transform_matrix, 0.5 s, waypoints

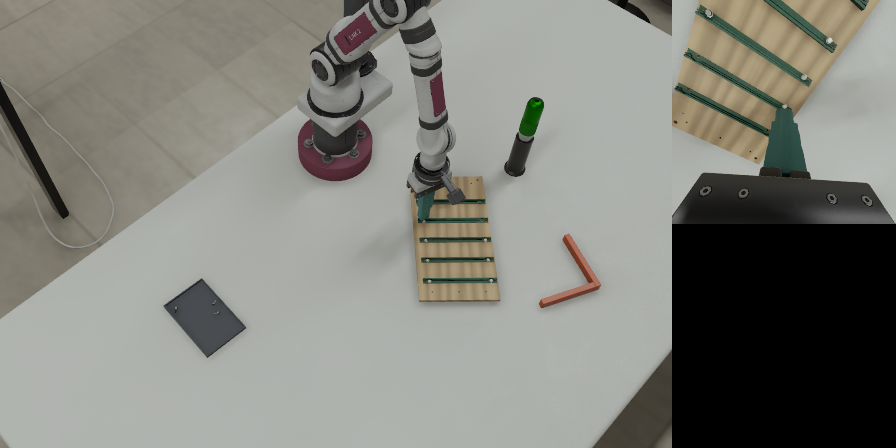R 274 -8 43, 1 0 -100, -30 -95 0, 0. Camera 769 -769 1345, -39 39 -83, 71 71 0
matrix: 0.954 -0.300 0.009 0.274 -0.300 -0.954 -0.002 -0.008 0.009 -0.001 -1.000 0.043; gripper: 0.000

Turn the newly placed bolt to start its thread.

matrix: 0.954 -0.300 0.007 0.281 -0.300 -0.954 -0.002 -0.010 0.007 -0.001 -1.000 0.033
